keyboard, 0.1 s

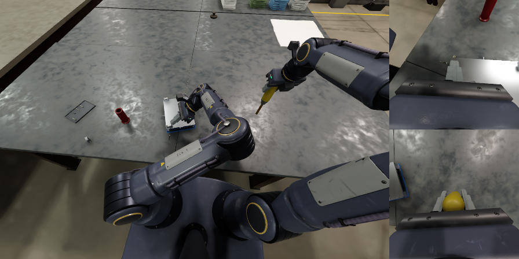R 314 428 450, -3 92 39, 100 1 5, 34. L -110 609 407, -71 68 -21, -21 8 97, 0. Base. Camera 691, 0 86 51, 100 0 0

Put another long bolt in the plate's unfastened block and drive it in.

R> x34 L> r1
